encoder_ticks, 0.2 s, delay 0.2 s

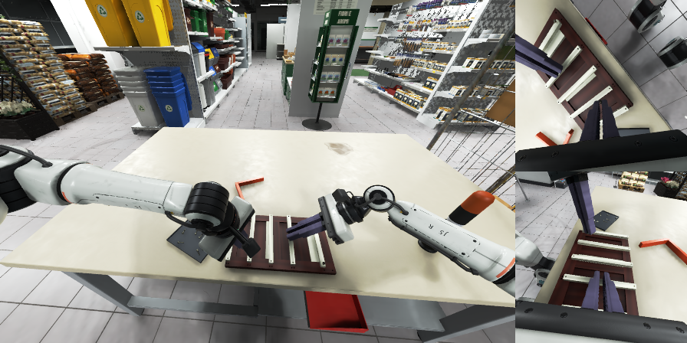R joints 50 46 -61 93 -76 60 -62, 468 -79 38, 0 75 -66, 100 0 0, 9. L joints 90 33 -102 122 -114 72 -28, 416 64 59, 28 -14 -95, -81 50 -32, 6. Torso joints 301. Base. Head 4 38. Camera 156 6 523, 79 5 -61, 7 -100 0
2612,2573,1349,3109,1186,2732,1345,9,3071,2428,883,3437,748,2862,1734,6,301,0,0,2048,2093,2480

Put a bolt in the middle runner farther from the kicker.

2611,2571,1347,3108,1184,2733,1347,9,3026,2369,949,3364,832,2836,1844,0,301,0,0,2048,2093,2480
